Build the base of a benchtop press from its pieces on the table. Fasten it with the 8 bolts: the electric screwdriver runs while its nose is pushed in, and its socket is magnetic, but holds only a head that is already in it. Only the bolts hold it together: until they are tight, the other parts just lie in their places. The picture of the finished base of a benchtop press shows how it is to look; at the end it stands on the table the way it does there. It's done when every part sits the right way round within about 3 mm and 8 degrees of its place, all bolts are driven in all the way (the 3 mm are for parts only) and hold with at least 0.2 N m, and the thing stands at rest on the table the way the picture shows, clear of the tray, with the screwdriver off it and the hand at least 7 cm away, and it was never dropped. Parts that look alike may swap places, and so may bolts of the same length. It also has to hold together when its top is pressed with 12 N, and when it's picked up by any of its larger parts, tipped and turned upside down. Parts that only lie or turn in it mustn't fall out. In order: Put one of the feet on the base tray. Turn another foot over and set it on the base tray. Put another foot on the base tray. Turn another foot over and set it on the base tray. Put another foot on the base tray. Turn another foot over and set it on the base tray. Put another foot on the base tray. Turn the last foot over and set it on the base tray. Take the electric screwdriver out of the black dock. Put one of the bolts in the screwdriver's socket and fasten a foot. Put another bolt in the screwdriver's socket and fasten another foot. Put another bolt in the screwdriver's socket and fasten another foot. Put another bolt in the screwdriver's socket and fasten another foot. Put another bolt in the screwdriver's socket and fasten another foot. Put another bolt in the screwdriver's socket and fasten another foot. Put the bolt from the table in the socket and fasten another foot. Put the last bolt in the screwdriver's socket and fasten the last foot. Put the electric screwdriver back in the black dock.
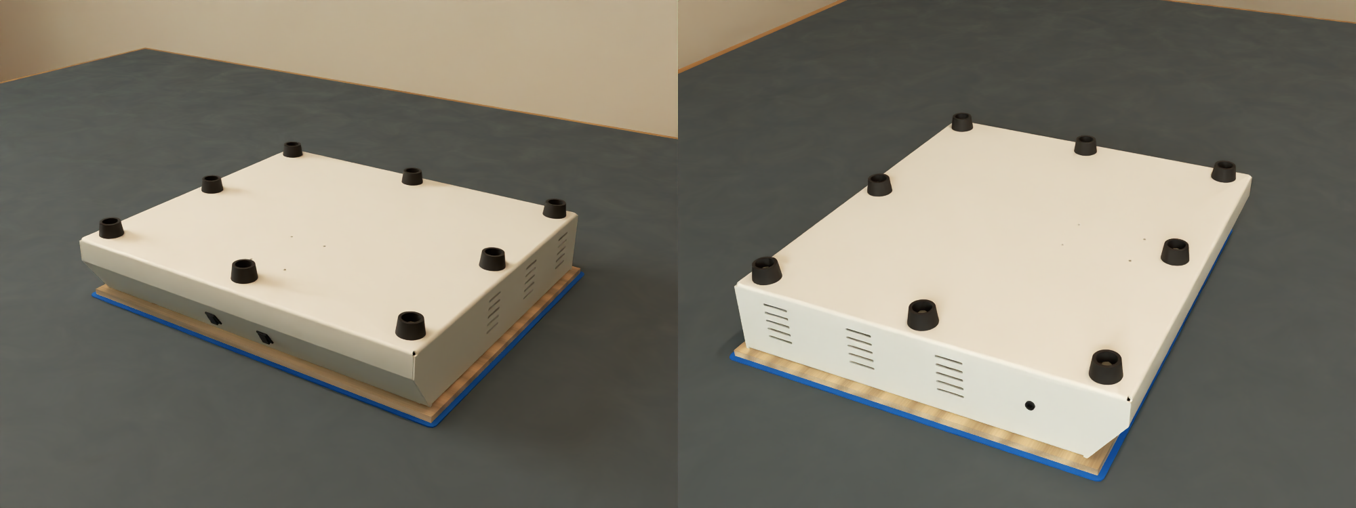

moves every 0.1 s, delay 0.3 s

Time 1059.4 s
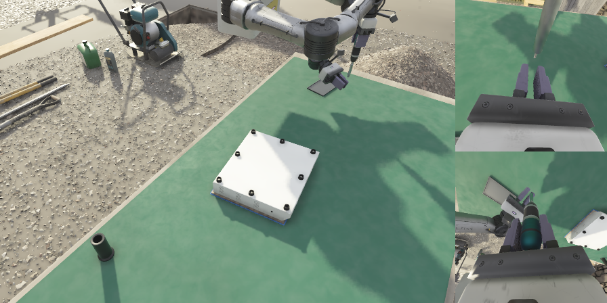C544 R630644545502600499506499400031e574611486 L629692545559529425421499438014e648634631

hold
hold
hold
hold
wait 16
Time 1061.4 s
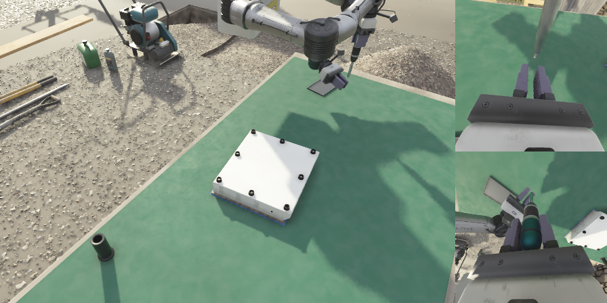C544 R630644545502600499506499400031e574611486 L629692545559529425421499438014e648634631

hold
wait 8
R499497497 L497500505
R496494493500501500500 L492500512
R493495488 L492500517501497501500
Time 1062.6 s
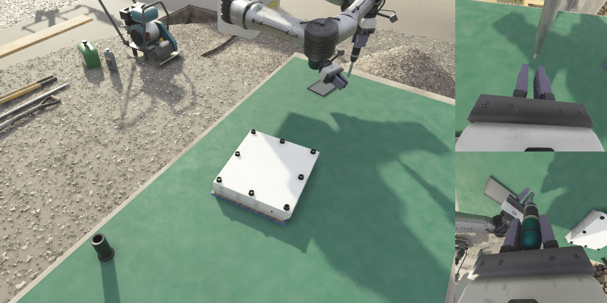C544 R630644545502600499506499400031e574611486 L629692545559529425421499438014e648634631

R489498481500502500500 L497499519503492503500
R486501474500503500500 L503498519504488504500
R483502470500503501500 L508497518505486505500
R481503467500503501500 L510497517504484506500
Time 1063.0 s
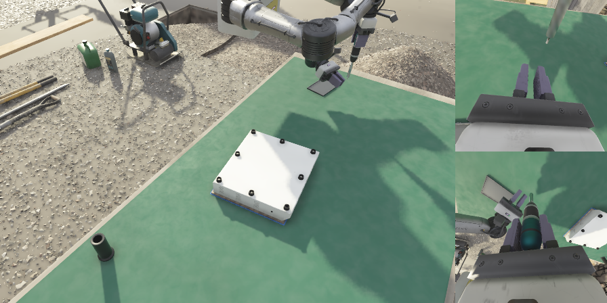C544 R628643541502600499505499400031e571611484 L626692550561531427424499435014e648635633

R480503464500503500500 L511497517503483507500
R480503463500503500500 L511498518501484508500e502502509
R480503464500504500500 L511497518500484509500
R480503465500504500500e466499484 L511496518499484509500
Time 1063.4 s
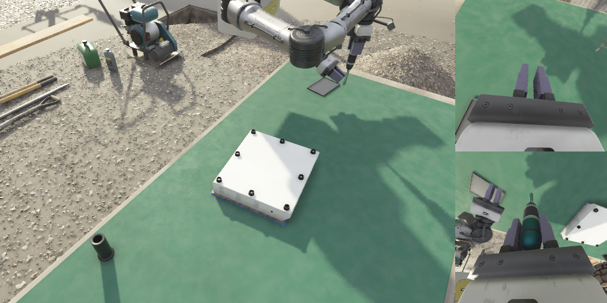C544 R620644527501600499500499400031e561612475 L630691558572541444440497420014e649637636

R480503465500504500500 L510497518498484509500
R480503464500504500500 L510497517497484509500
R480504464500503501500 L510497517497485509500
R480503464500503500500 L510497518497485509500
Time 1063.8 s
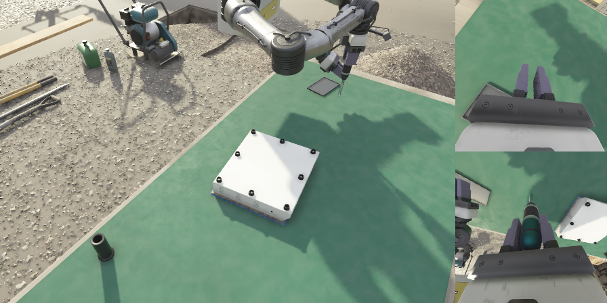C544 R612645511502600499495499400031e546613467 L634689567577551462462490408014e649638641

R481503465500504500500 L510497518497485509500
R480502464499504500500 L509497517497485509500
R480503464499503500500 L509497517497485509500
R480503464500503500500 L509497517497484509500
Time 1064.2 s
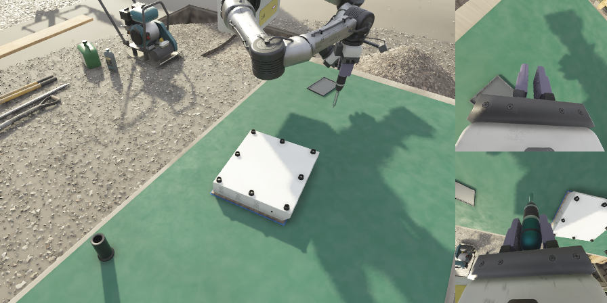C544 R603647495502600500489500401031e531614462 L638688575577560478486482403014e649640648

R480503464500504500500 L509497517497484509500
R480503464500504500500 L509497517497485509500
R480503464500504500500 L508497517497485509500
R480502465500504500500 L508496516497485509500
